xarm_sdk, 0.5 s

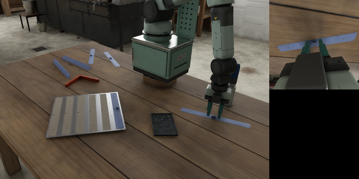R 129 404 23, 0 0 -100, 31 -95 0, 34. Camera 975 748 609, -63 -61 -48, -70 72 0
arm.set_servo_cartesian([128.8, 404.3, 23.3, 180.0, 0.1, 18.3])
arm.set_gripper_position(304)

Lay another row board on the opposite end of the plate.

arm.set_servo_cartesian([128.7, 405.1, 14.3, 180.0, 0.1, 18.3])
arm.set_gripper_position(0)
